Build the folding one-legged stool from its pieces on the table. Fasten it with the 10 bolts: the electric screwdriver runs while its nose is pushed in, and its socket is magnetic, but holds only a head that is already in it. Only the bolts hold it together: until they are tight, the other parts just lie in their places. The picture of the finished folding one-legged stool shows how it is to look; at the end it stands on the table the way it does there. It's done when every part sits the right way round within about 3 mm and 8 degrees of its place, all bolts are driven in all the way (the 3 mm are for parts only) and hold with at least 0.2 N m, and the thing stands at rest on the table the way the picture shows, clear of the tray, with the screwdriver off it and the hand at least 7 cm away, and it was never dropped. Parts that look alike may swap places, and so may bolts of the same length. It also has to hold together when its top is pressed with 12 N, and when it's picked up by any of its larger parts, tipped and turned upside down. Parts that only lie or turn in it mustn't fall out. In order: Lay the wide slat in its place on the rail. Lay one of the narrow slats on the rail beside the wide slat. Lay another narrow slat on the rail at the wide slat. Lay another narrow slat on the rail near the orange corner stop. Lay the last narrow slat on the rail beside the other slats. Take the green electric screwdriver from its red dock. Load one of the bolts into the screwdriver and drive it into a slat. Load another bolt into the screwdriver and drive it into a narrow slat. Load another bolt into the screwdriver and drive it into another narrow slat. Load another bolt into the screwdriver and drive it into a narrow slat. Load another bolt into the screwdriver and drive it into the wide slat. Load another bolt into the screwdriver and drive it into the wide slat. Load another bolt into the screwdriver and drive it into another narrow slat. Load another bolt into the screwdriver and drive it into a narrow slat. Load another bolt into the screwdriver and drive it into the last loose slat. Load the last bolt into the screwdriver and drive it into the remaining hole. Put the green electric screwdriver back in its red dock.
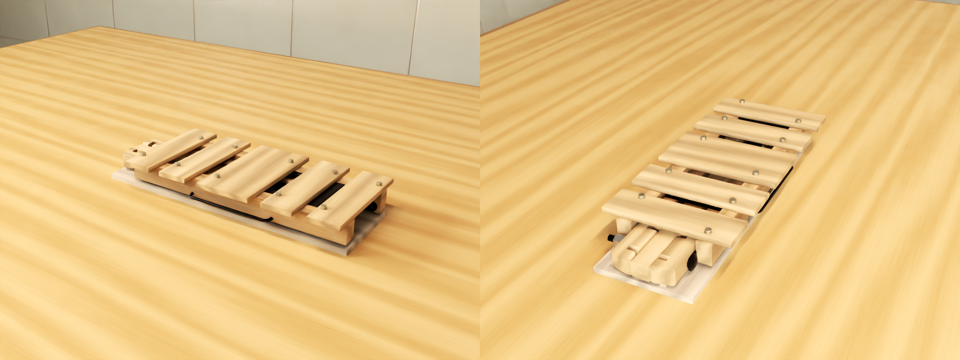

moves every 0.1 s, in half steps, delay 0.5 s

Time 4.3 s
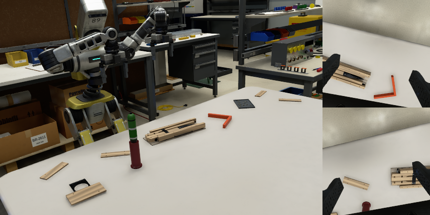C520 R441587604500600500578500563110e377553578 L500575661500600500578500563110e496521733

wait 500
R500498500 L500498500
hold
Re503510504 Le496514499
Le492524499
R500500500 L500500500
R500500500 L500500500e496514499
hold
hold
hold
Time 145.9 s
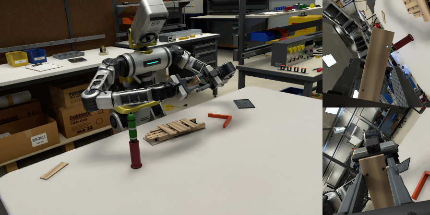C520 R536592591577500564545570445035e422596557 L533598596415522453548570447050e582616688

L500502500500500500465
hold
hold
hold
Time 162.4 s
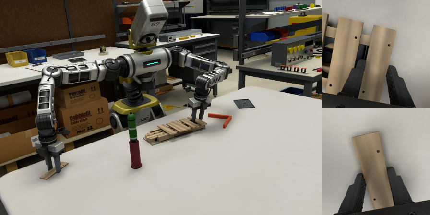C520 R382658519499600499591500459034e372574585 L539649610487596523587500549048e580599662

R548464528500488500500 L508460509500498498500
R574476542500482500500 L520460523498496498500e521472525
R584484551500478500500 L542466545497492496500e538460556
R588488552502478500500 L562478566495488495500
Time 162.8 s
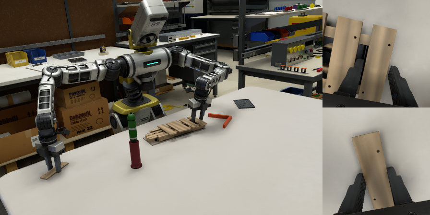C520 R383657519499600499591500459034e372573586 L539649610487596523587500549040e580597662

R591490555502478500500 L568486576495486495500
R593490557502476500500 L570488579495486497540
R593492557500476498500 L571490581495484497540
R593494555502476500500 L573490581497484494540e513480613
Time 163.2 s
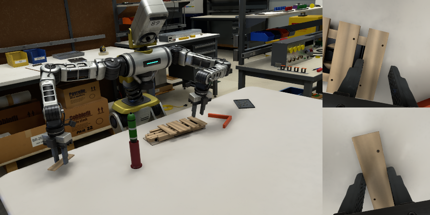C520 R396650527499600498596500471034e369570590 L543640616488597521585500552040e584591668

R593492555502476500500e514520475 L572490579497486494530
R593490555500476500500 L574490577495486495500e496480608
R595490555500476500500 L574492579495486495500
R594488553502478500500 L574488579495486495500
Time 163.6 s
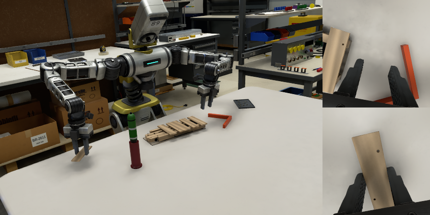C520 R413648538499600499599500485034e369570590 L557637630489598516580500560055e591588691

R594490553502478500500 L572490577497486494500
R593490555500476500500 L570490577497484494500
R591490555500476500500e563536444 L572490579495484495500
R591490555502476500500 L573488581495486493500
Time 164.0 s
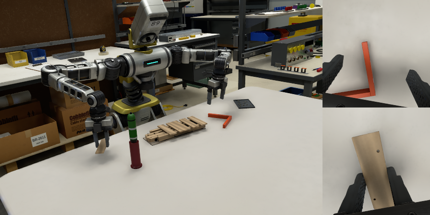C520 R436645551499600499600501505034e373576583 L574635649491599510572499569100e591584715

R591492555502476500500 L573490581495486493500
R590494553500476500500e595538449 L572492579495486495500
R590492551500478498500 L569492573495486495500
R585496548500478498500 L558498565497488494500
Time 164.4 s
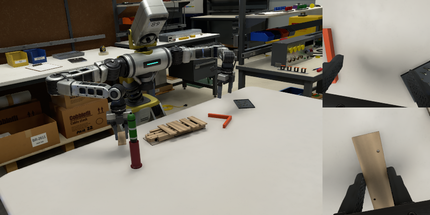C520 R453643561500600499598501520034e384584572 L588633664493600507565499576100e584580734

R577506546502480500500 L542512545497490496500
R559514537502484500500 L527520528500494498500
R534524521 L512514512
R514526508500496500500
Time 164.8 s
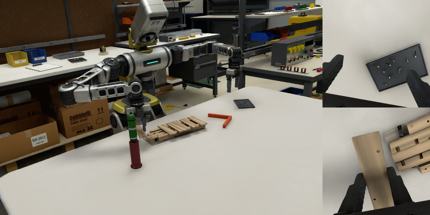C520 R473642573500600499593501537034e404592561 L603631681497600502556500583100e575577747

R502520502
hold
hold
hold
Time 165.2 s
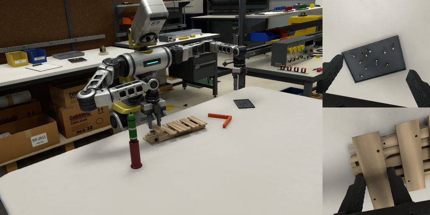C520 R488644581500600500587500549034e420597558 L611633689499600500551500586100e573576750

R500502500
hold
R500500500
hold
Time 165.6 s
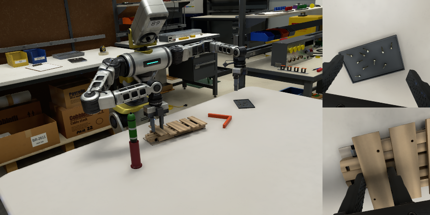C520 R488647581500600500587500549034e420599558 L611633689499600500551500586100e573576750

hold
hold
hold
hold
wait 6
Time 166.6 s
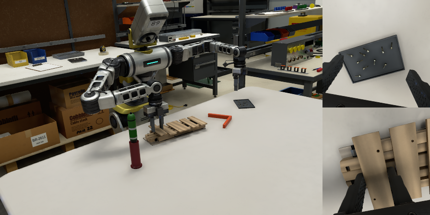C520 R488647581500600500587500549034e420599558 L611633689499600500551500586100e573576750

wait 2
R500506500498500500500
R500510498496498501500
R500510498496498501500
R500508498
R500506500498500502500
R500506498
R502504498
R500504500
R500504500
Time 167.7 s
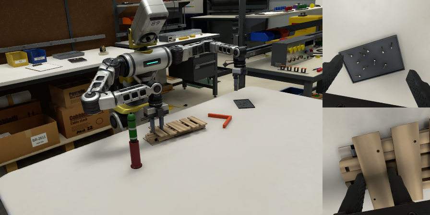C520 R488649581499600498586502550034e421599558 L611633689499600500551500586100e573576750

R500506500
R498506500
R498508500
hold
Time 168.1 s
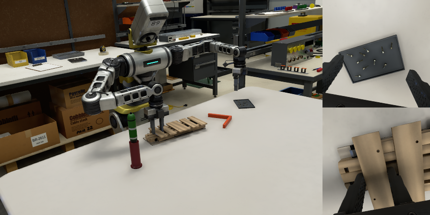C520 R488650581498600497586503550034e421600558 L611633689499600500551500586100e573576750

hold
hold
hold
hold
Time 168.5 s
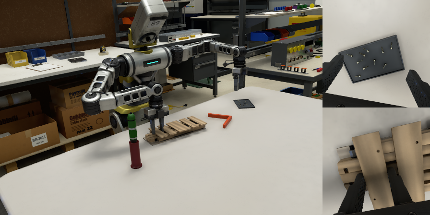C520 R488650581499600497586503550034e421600558 L611633689499600500551500586100e573576750

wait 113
R500506500500500500514
R500506500500500500506
hold
hold
R500496500 L502502500498498500460
R500484500 L509512494498492500460
R500470498 L519526491496484503460
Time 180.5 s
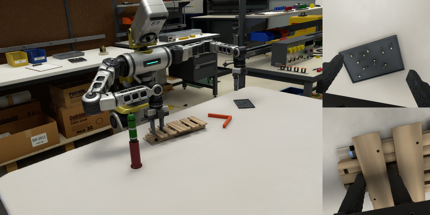C520 R488650581498600497586503550047e421600558 L611633689499600500551500586100e573576750

R497458494502504500500 L528538485494476503460
R493448485502508500500 L536544484492470503460
R485442462504518499500 L538550483490468502487
R480440441508526501500 L534554486492472501500
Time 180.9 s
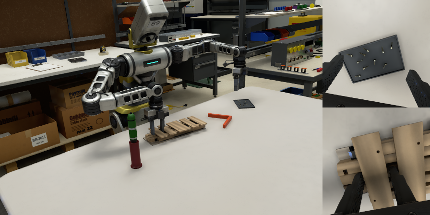C520 R488649581499600497586503550040e421600558 L612634689499600499549501587062e573576750

R473440427510532500500 L521548492496482501500
R471440424510536498523 L510538496498492500500
R469442424510538498500 L502522500
R471442424510536500500
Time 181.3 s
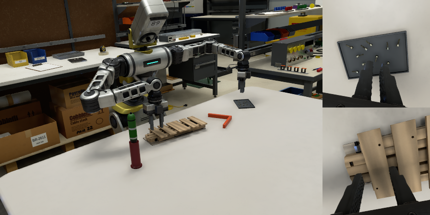C520 R487640579499600498588502547040e419595557 L618642686497600495533506594010e577578745

R473442424510536500500
R473440424508536501500e488466500
R473440426508536501500e490458500
R473438426508536499500e496458501
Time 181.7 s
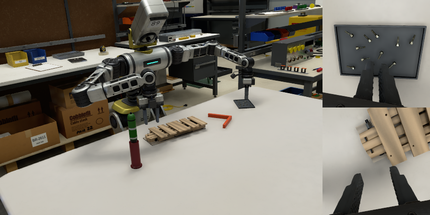C520 R480626562501600507598498520063e410588558 L622651685497600492522509597010e579579743

R473442424510536498500e502458500 Le500494500
R472446422510536500500e510452498
R474444421508538501500e518450497
R477442425508536499500e524446498
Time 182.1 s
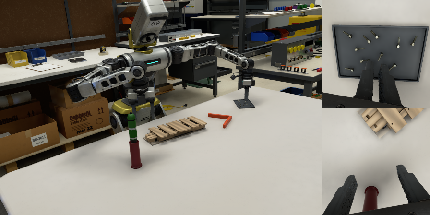C520 R475615547503599513600497497063e407582559 L622652684497600492522509597010e578580743

R478468433508534499500
R485496446506528501500
R494526475502516502500
R502540498e488508502
